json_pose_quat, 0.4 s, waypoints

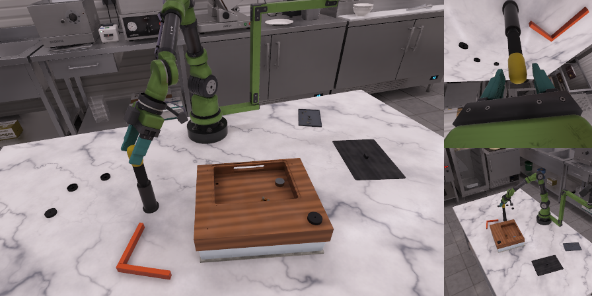R 363 -249 207, 20 -54 -82, 94 35 0, 58. Camera 941 -127 592, -80 16 -58, 23 97 -5
{"arm": {"position": [0.363, -0.249, 0.207], "rotation": [0.247, 0.546, 0.782, -0.172], "gripper": 0.058}}

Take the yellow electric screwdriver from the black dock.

{"arm": {"position": [0.363, -0.250, 0.200]}}
